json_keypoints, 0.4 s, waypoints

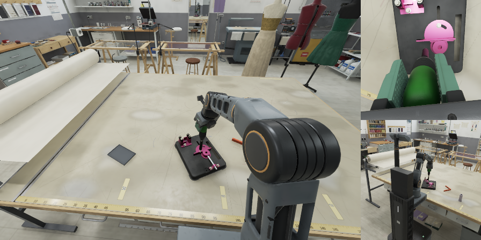R 552 115 1026, 28 18 -94, 56 -83 1, 36. Base. Camera 25 174 1502, 76 7 -64, 9 -100 0
{"arm": {"points": [519.0, 94.0, 1139.7, 536.6, 138.8, 1026.2, 567.8, 92.1, 1026.5]}, "base": [0.0, 0.0, 0.000]}

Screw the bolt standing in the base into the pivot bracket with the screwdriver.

{"arm": {"points": [537.9, 132.9, 1147.0, 552.7, 176.0, 1033.5, 583.0, 139.5, 1033.5]}, "base": [0.2, 0.0, 0.000]}
